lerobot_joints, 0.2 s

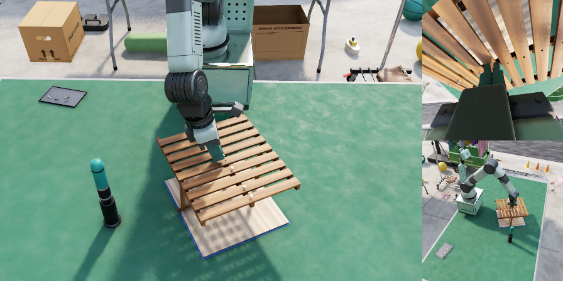R joints 8 36 7 110 22 40 61, 447 20 194, -5 31 -95, -99 -16 0, 6. Camera 1165 22 910, -73 -2 -68, -2 100 0
{"j1.pos": 7.5, "j2.pos": 36.2, "j3.pos": 6.8, "j4.pos": 109.8, "j5.pos": 21.9, "j6.pos": 39.8, "j7.pos": 61.2, "grip.pos": 6}

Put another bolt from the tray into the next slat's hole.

{"j1.pos": 7.2, "j2.pos": 36.3, "j3.pos": 6.7, "j4.pos": 109.9, "j5.pos": 22.0, "j6.pos": 39.4, "j7.pos": 61.6, "grip.pos": 0}
